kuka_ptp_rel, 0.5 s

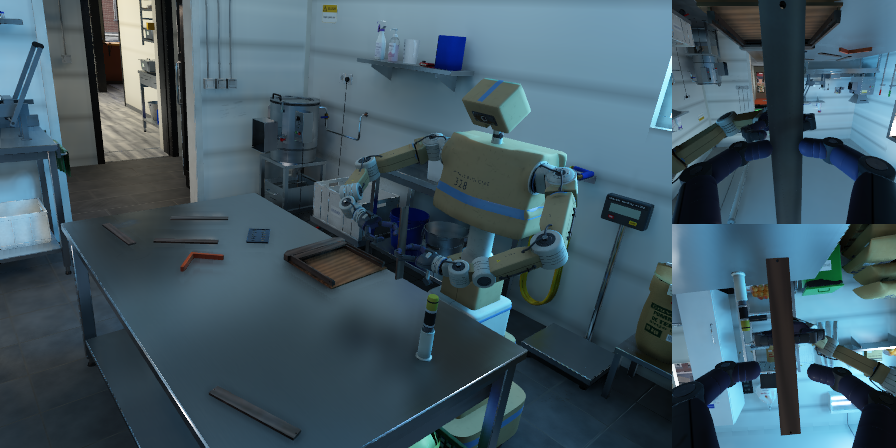R joints 63 38 -80 78 -24 45 -32, 450 -59 225, -1 99 -15, -99 2 14, 44, tips 0 -31 130, 0 30 131. L joints 61 31 -99 78 14 37 -24, 448 -4 208, 12 -99 0, 99 12 -2, 24, tips 0 22 130, 0 -18 129. Torso joints 509. Base. Camera 1592 1071 894, -58 -73 -37, -80 60 7

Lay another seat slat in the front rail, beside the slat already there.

R: PTP_REL {A1 -3.66, A2 -5.25, A3 0.90, A4 -4.12, A5 6.07, A6 2.68, A7 -5.83}
R: GRIP(43.9)
L: PTP_REL {A1 -1.39, A2 -0.77, A3 0.68, A4 -1.17, A5 1.33, A6 0.89, A7 -0.54}
L: GRIP(9.4)
L: SET_index({index_x 0.0, index_y -0.4, index_z 1.0})
